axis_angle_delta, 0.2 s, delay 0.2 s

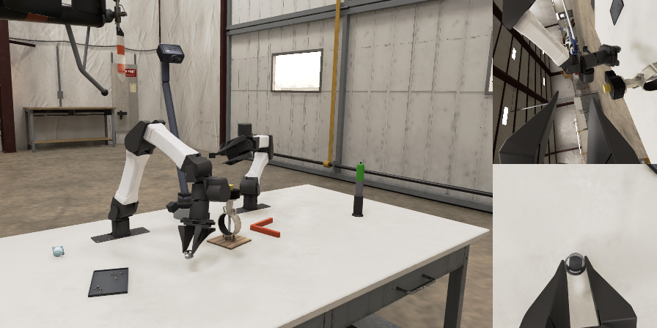R 474 -259 69, 22 -25 -94, -85 -53 -6, 26. L 182 57 272, 58 -82 -5, 32 28 -91, 42. Camera 1438 -815 511, -77 61 -17, 62 79 2

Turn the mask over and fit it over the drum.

right position: -0.3 3.9 8.5; rotation: 0.68 -0.72 -0.12 12.9; gripper: 1.6
left position: 0.1 -0.2 1.1; rotation: -0.79 -0.61 0.00 2.7
